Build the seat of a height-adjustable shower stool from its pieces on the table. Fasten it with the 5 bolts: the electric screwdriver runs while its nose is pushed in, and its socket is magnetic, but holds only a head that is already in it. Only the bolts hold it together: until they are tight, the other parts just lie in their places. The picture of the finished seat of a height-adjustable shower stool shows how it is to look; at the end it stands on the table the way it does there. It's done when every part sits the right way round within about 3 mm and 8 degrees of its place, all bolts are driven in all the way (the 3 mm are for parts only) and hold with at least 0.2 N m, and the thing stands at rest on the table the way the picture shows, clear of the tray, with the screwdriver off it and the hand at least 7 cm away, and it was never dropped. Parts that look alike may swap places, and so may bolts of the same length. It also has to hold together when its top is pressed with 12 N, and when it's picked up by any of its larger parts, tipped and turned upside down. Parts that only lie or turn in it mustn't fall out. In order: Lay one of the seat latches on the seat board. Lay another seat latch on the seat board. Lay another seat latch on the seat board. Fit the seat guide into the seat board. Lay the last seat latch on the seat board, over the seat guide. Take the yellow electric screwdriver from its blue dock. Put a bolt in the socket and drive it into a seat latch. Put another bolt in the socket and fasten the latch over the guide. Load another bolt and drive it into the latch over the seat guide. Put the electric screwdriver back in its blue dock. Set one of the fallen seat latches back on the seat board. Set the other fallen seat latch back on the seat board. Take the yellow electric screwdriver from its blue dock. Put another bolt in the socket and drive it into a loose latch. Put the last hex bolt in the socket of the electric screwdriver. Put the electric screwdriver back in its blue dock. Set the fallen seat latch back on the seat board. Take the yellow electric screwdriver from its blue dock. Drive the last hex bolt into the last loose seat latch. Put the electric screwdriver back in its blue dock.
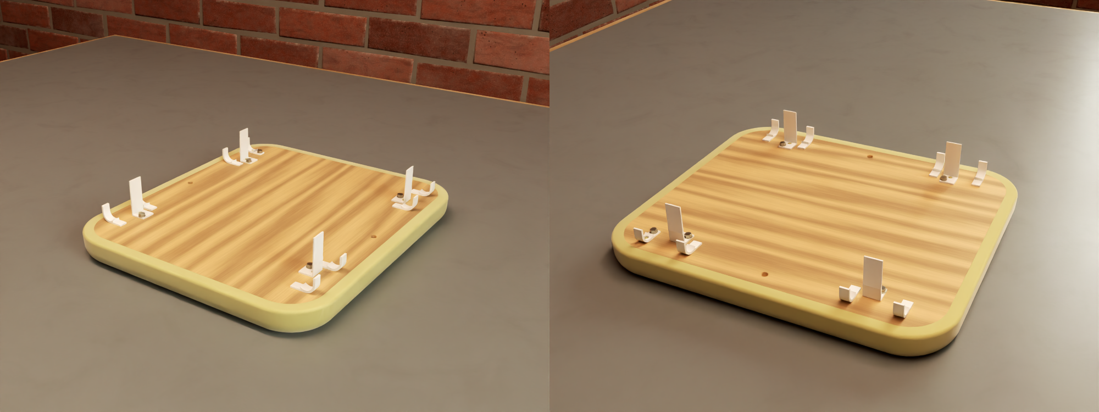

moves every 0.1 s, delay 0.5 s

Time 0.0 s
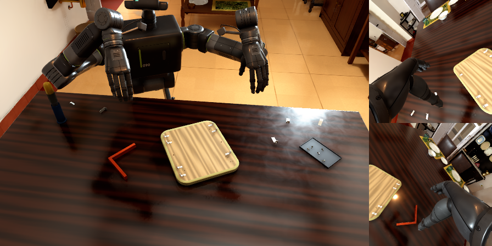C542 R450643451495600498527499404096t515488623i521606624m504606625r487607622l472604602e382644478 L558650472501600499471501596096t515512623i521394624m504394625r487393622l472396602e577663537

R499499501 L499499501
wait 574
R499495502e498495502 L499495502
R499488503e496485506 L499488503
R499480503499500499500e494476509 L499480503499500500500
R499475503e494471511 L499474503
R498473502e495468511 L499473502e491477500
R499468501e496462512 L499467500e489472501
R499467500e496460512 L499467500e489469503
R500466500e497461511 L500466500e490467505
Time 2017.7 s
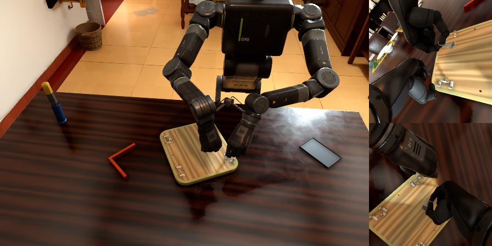C542 R522705443480584550547553429000t518540606i519550607m506545563r489543556l478542551e491662504 L548714438500600499558501581012t517473606i517433608m506457574r490460566l479461560e637663486

R492501497497517507500
R491501497497517507500
R491502497496517507500
R492502497495517507500
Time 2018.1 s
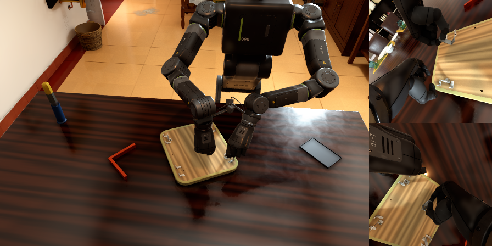C542 R518706441484583553521556420000t518540606i519550607m506545563r489543556l478542551e490661505 L549714438500600499558501581012t517473606i517433608m506457574r490460566l479461560e637663486

R492501498495517507500
R492501497494517506500
R492501497494517506500
R492501497493517506500
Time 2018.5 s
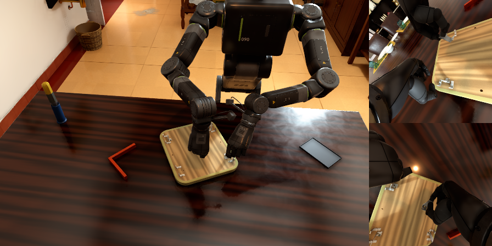C542 R515707439489584554494553416000t518540606i519550607m506545563r489543556l478542551e489661505 L549714438500600499558501581012t517473606i517433608m506457574r490460566l479461560e637663486

R492501497493517506500
R491501498493517506500
R492501498492516506500
R492501498491516506500
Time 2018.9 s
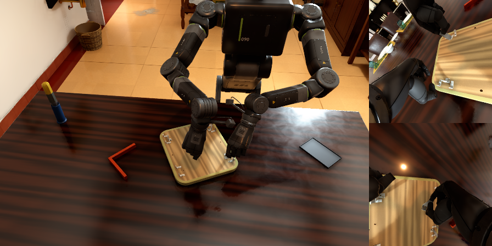C542 R511709436494587549468545417000t518540606i519550607m506545563r489543556l478542551e489662506 L549714438500600499558501581012t517473606i517433608m506457574r490460566l479461560e637663486

R492501498491516506500
R491501498491516506500
R492501498490515505500
R492501498490515505500e498503502
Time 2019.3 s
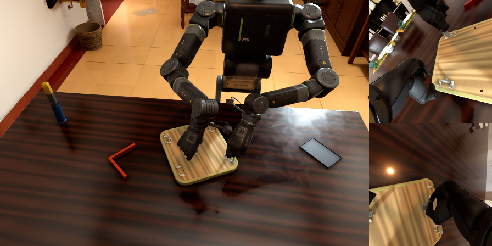C542 R507710434498591541445533424000t518540606i519550607m506545563r489543556l478542551e488664507 L549714438500600499558501581012t517473606i517433608m506457574r490460566l479461560e637663486

R492501497489515505500
R493501497489514505500
R493501498488514505500
R493501499488514505500t501513492
